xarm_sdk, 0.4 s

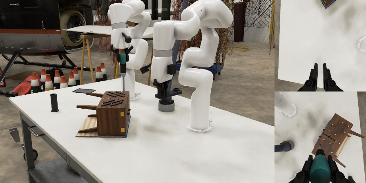R 303 -9 358, 3 23 -97, 99 -13 0, 37. L 393 425 281, 1 0 -100, -96 -27 -1, 12. Camera 1191 1366 635, -56 -78 -27, -81 58 -2
right.set_servo_cartesian([303.4, -9.0, 358.1, 179.9, -13.5, 82.7])
right.set_gripper_position(349)
left.set_servo_cartesian([393.4, 425.3, 281.0, -179.6, 0.1, -74.3])
left.set_gripper_position(117)

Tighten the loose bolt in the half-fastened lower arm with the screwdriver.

right.set_servo_cartesian([302.5, -10.4, 345.0, 180.1, -13.1, 82.6])
right.set_gripper_position(258)
left.set_servo_cartesian([393.3, 425.1, 281.1, -179.6, 0.2, -74.3])
